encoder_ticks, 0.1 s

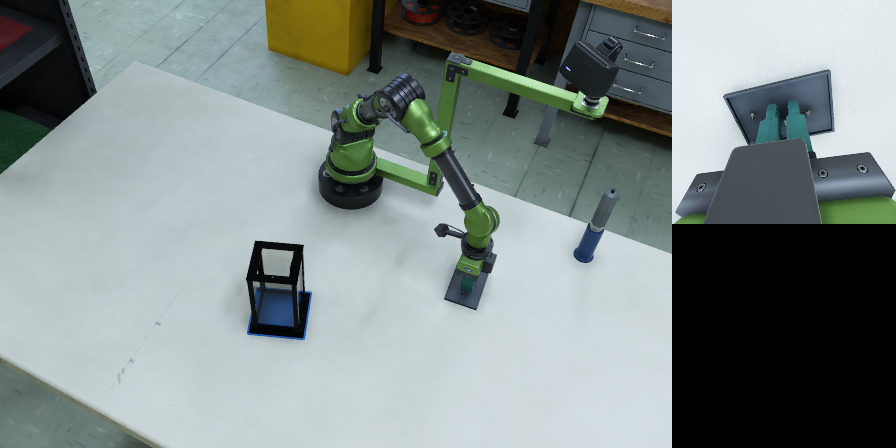R joints -49 36 22 106 -32 46 -21, 165 390 18, 0 3 -100, 100 3 0, 11. Camera 1149 536 1326, -58 -29 -76, -46 89 1
1490,2462,2303,3253,1689,2572,1804,11

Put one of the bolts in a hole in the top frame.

1487,2466,2301,3253,1688,2567,1807,11
